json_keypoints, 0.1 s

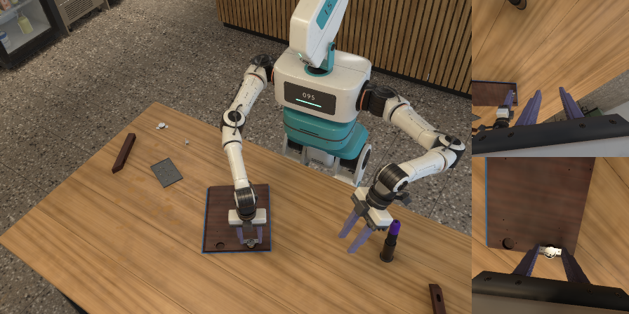R 588 -22 45, 0 0 -100, -50 87 0, 56. L 588 334 299, 38 -26 -89, 66 75 6, 47. Base. Camera 1304 521 1479, -54 -41 -74, -52 85 -10
{"right": {"points": [588.8, -21.5, 164.5, 607.3, -54.8, 44.5, 569.2, 11.4, 44.5]}, "left": {"points": [542.1, 365.0, 405.5, 609.8, 358.7, 301.1, 565.9, 308.5, 297.1]}, "base": [0.0, 0.0, 0.000]}

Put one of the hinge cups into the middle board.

{"right": {"points": [588.8, -21.7, 163.5, 604.8, -50.5, 43.4, 571.8, 7.1, 43.6]}, "left": {"points": [549.0, 401.7, 393.6, 607.6, 411.6, 284.2, 577.0, 352.3, 282.8]}, "base": [-0.1, 0.0, 0.000]}
